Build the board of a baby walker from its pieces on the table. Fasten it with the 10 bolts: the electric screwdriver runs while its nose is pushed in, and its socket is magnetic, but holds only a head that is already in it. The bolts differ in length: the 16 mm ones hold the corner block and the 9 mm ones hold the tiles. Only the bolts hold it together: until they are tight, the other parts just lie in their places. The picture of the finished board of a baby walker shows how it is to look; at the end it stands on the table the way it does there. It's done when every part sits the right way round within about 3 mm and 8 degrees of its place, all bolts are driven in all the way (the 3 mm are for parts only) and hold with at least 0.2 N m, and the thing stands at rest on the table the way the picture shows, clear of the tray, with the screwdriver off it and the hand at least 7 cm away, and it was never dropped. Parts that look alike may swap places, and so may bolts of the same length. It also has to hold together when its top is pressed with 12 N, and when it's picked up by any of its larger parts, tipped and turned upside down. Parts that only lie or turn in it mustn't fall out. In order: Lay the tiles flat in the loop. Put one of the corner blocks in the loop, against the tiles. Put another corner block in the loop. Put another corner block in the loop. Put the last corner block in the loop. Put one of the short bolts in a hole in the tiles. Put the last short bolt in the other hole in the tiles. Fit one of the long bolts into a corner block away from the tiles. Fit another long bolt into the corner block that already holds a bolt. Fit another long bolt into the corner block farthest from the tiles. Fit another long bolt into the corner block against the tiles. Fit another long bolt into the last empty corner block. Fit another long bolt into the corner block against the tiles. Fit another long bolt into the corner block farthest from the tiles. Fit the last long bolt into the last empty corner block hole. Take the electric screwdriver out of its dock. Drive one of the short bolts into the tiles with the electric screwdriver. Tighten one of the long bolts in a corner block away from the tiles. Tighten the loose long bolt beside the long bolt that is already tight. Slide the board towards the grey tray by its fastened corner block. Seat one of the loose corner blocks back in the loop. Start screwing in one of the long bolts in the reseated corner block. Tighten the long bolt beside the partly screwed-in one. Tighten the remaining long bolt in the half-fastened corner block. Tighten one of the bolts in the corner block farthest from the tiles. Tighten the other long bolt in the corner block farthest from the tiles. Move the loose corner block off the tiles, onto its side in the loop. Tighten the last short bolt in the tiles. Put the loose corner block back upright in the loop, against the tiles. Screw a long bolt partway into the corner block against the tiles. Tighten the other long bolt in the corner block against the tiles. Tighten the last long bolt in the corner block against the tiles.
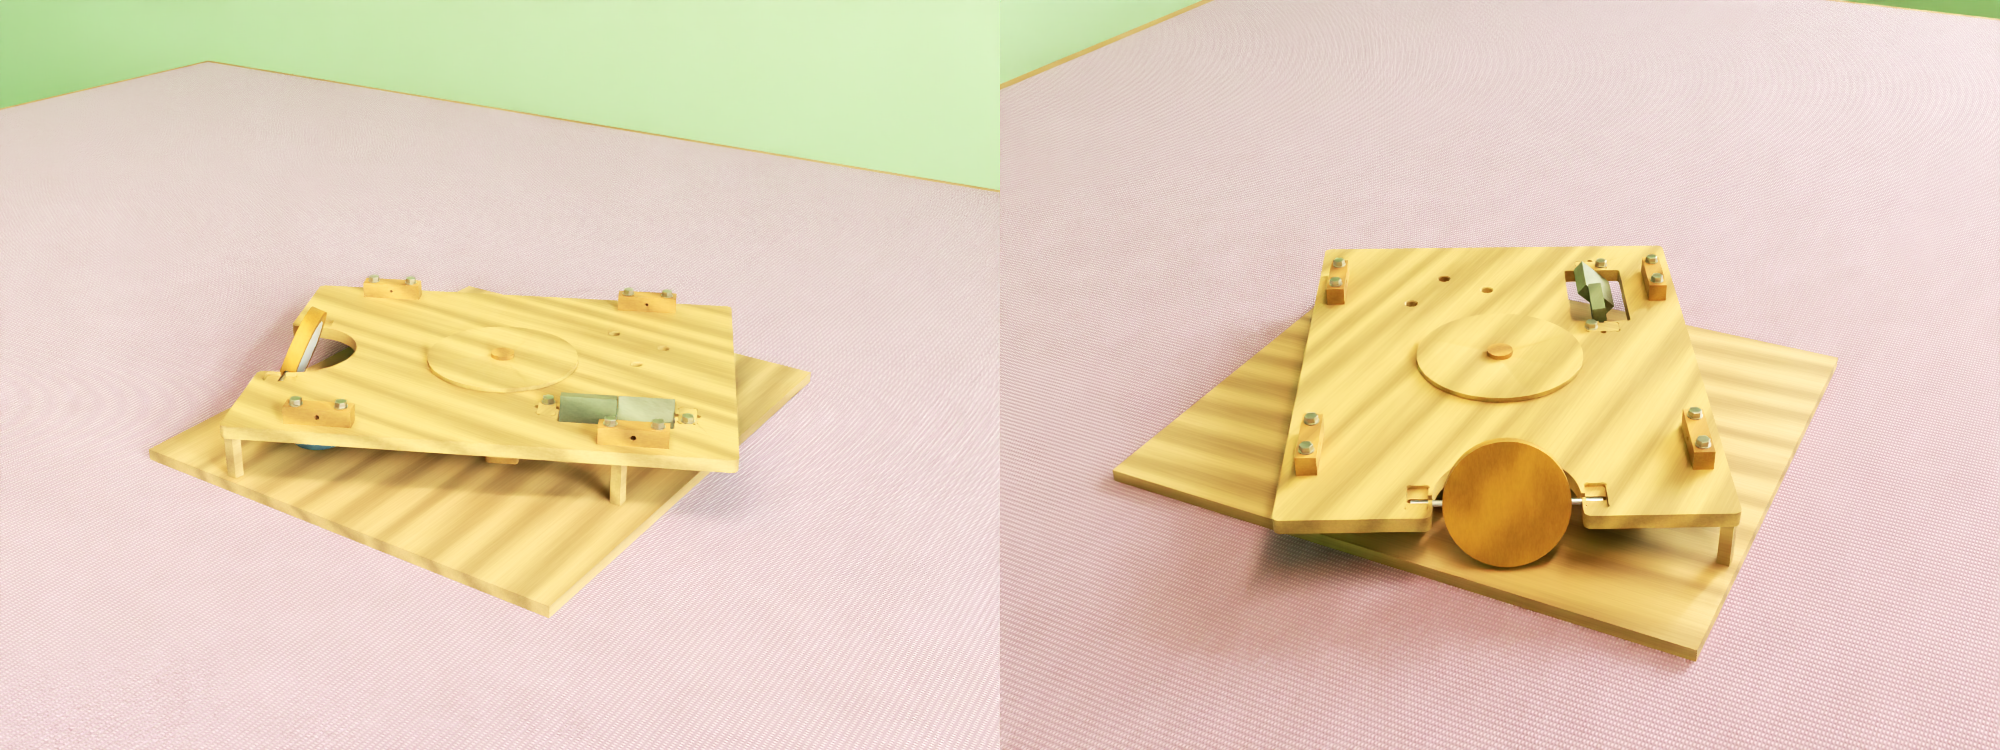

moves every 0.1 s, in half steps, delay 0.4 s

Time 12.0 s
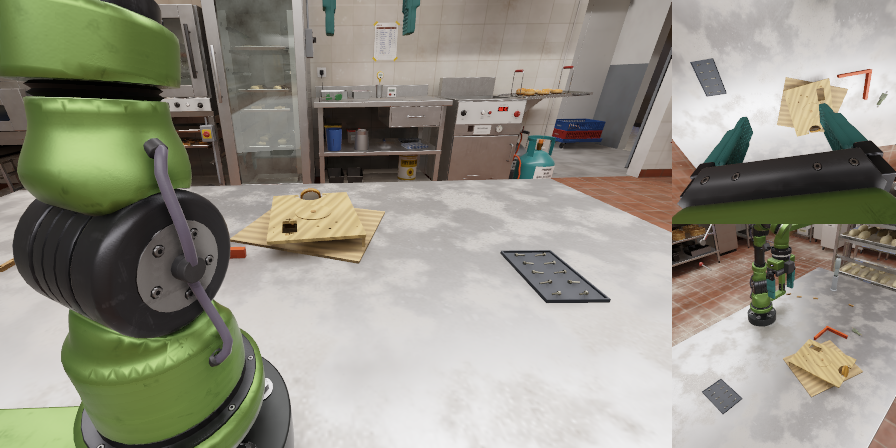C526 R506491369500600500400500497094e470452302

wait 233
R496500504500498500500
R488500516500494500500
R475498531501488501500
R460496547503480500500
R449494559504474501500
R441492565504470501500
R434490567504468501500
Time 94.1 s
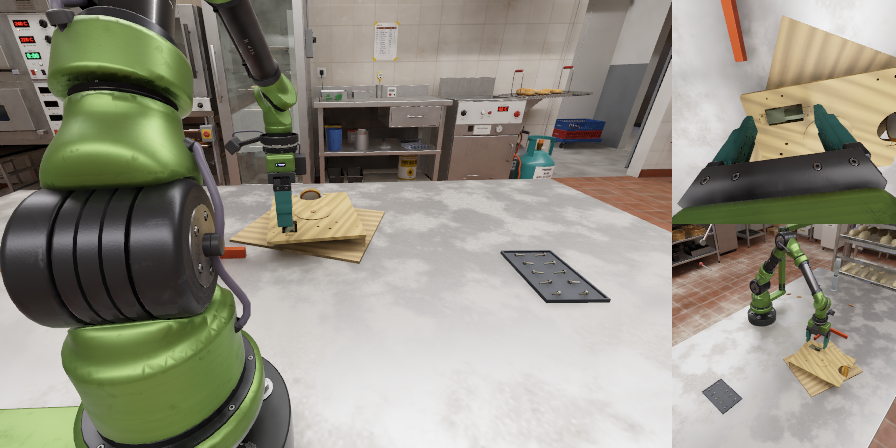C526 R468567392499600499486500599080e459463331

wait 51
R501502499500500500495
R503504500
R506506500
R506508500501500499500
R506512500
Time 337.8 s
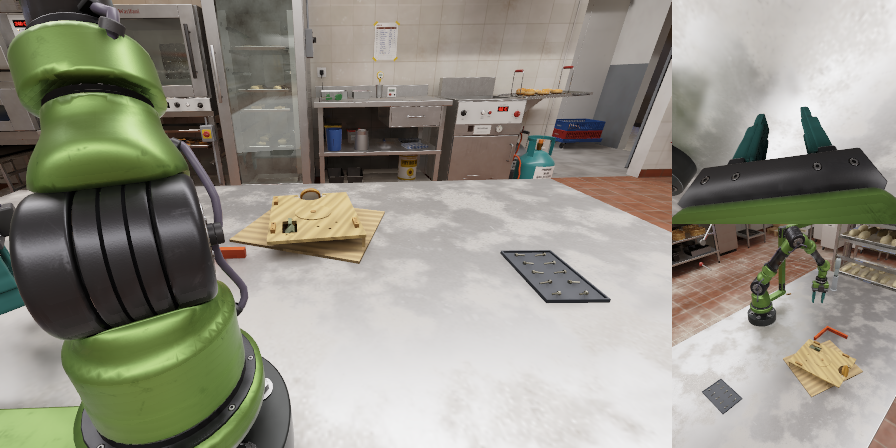C526 R384571333509600499431506572046e438464327

R487514324502474507500e444520481
R502508329498474509500e445520477
R513504349496478510500e455518478
R517500383495484509500e467514483
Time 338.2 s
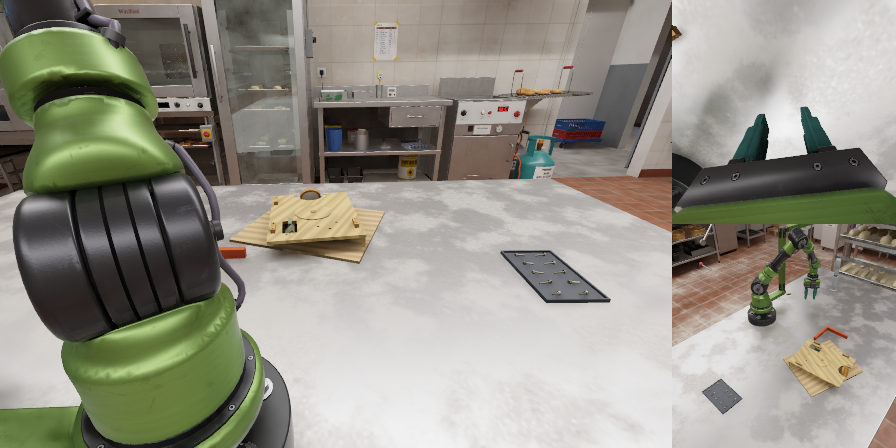C526 R379575310509600501423506564046e432467326

R514498429495490506500
R506498470
hold
hold
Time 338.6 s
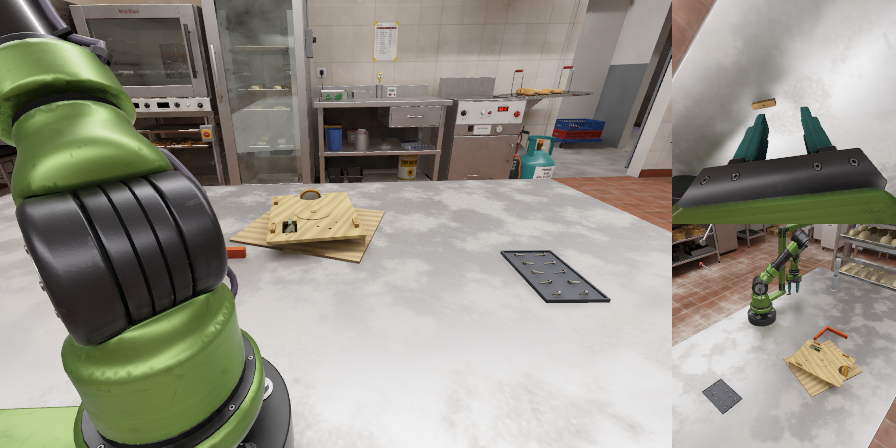C526 R380576276502600502413501550046e421471321

hold
hold
hold
hold
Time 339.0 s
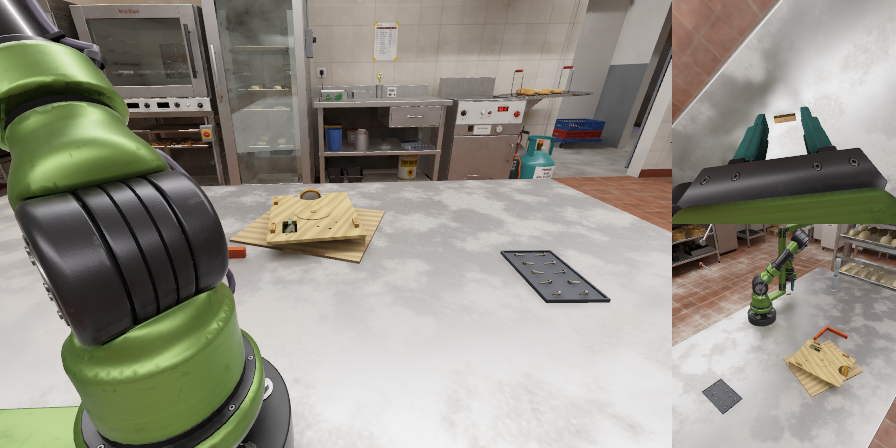C526 R381576270500600500412500547046e418472319

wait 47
R500504500
R500508500
R500512500500502500500
R500512500
R500512500500504500500e490510505
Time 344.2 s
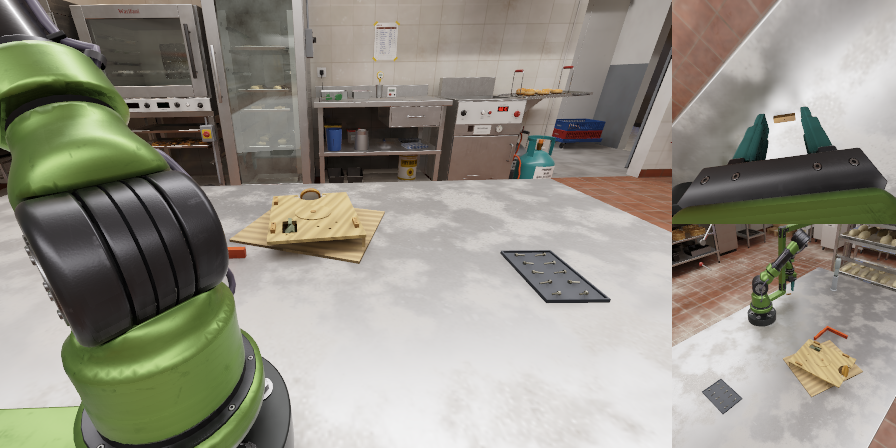C526 R381576270500600500412500547046e419472319

R500510500
R500510500
R500510497
R500510497
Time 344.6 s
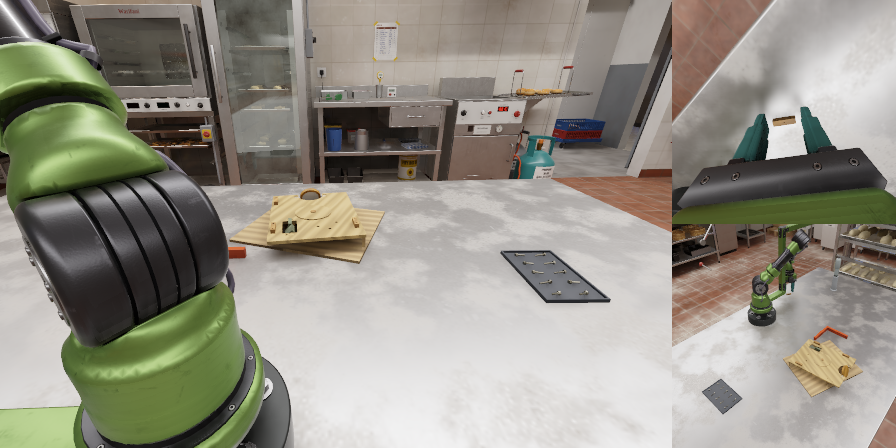C526 R381578270500600500412500548046e417473319

R500510497
R500512500
R500512500
R500512500
